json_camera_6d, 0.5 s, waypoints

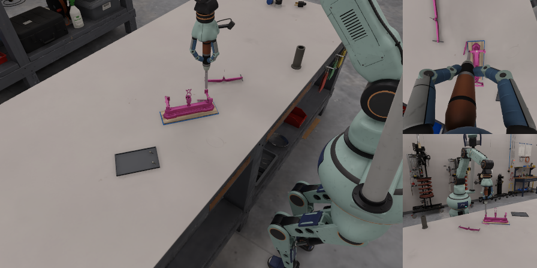R 17 -276 1097, 3 66 75, -29 72 -63, 22, tips 0 -26 145, 14 6 143, -14 7 143. Base. Camera 836, -1 -69 -73
{"arm": {"position": [0.017, -0.276, 1.097], "rotation": [0.957, 0.201, -0.209, -0.289, 0.723, -0.627], "gripper": 0.022, "thumb": [0.000, -0.026, 0.145], "index": [0.014, 0.006, 0.143], "middle": [-0.014, 0.007, 0.143]}, "base": [0.000, 0.000, 0.000]}

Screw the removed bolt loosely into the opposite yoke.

{"arm": {"position": [0.013, -0.278, 1.099], "rotation": [0.505, 0.618, -0.603, -0.862, 0.396, -0.316], "gripper": 0.007, "thumb": [0.000, 0.004, 0.128], "index": [-0.008, -0.014, 0.124], "middle": [0.007, -0.011, 0.125]}, "base": [0.000, 0.000, 0.000]}
